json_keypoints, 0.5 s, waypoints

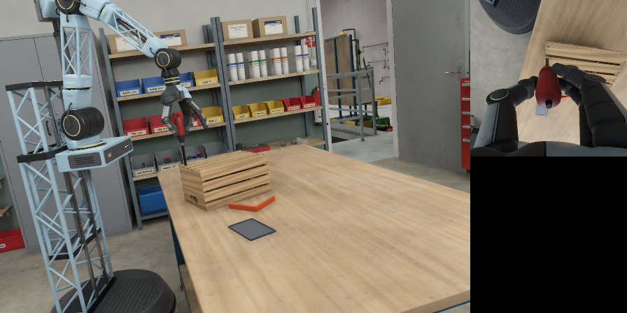R 513 -102 1079, 2 2 -100, 77 64 3, 26, tips 0 -28 175, 30 14 177, 0 22 178, -30 95 176. Base. Camera 860 -1593 1250, -10 97 -20, 99 7 -13
{"arm": {"points": [510.4, -104.8, 1199.2, 494.8, -116.9, 1078.7, 530.4, -87.6, 1079.9], "thumb": [0.0, -27.6, 175.4], "index": [30.3, 14.0, 177.5], "middle": [0.0, 21.8, 177.5], "ring": [-30.3, 94.7, 175.9]}, "base": [0.0, 0.0, 0.000]}

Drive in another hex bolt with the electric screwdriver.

{"arm": {"points": [510.6, -104.6, 1195.0, 500.5, -112.0, 1074.6, 524.7, -92.1, 1075.5], "thumb": [0.0, -5.5, 166.5], "index": [30.3, -3.7, 170.3], "middle": [0.0, 4.7, 171.4], "ring": [-30.3, 95.5, 176.2]}}
